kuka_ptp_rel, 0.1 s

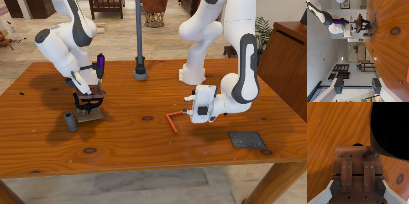R joints 35 -19 -27 163 19 41 -121, 383 -261 180, -15 33 -93, 90 44 1, 64. L joints -3 29 -3 132 85 94 -71, 512 200 151, 0 -100 0, 0 0 -100, 52. Camera 1118 3 669, -78 6 -63, 7 100 1

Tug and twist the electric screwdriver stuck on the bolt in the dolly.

R: GRIP(54.5)
